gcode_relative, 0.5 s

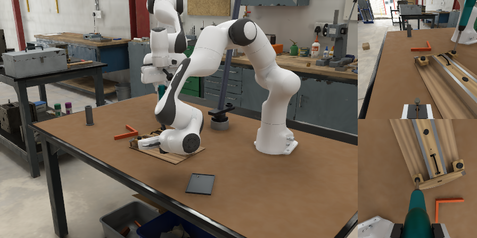R 322 -113 268, 2 5 -100, 97 -26 0, 34. L 571 121 136, -25 -93 -28, -97 26 0, 2. Camera 1456 1134 686, -67 -67 -33, -70 71 -1

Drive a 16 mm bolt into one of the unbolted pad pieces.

T1 G91 G1 X0.9 Y-0.4 Z-4.5 A0.0 B0.0 C0.0 S0.2
T2 G91 G1 X0.0 Y0.1 Z0.0 A0.0 B0.0 C0.0 S0.4
